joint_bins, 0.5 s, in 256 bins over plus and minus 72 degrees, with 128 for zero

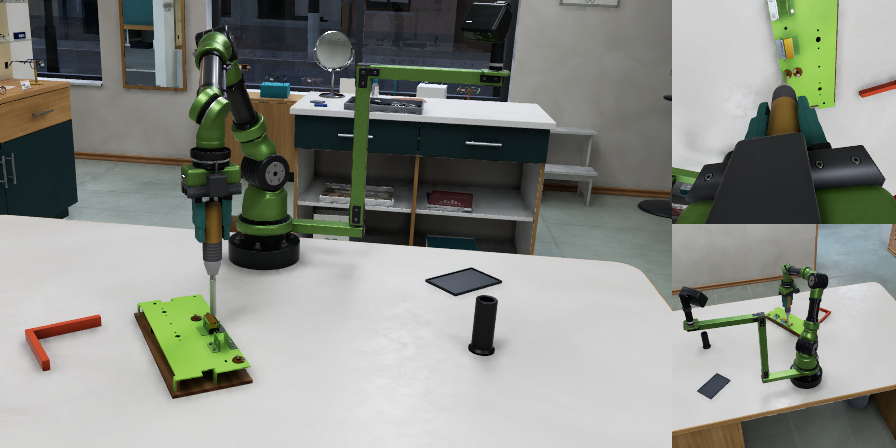R joints 45 23 55 98 -43 81 -40, 405 -6 195, 1 1 -100, 53 -85 0, 34. Camera 1586 345 612, -95 -10 -31, -12 99 4

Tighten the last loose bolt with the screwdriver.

130 130 131 128 126 128 130 0
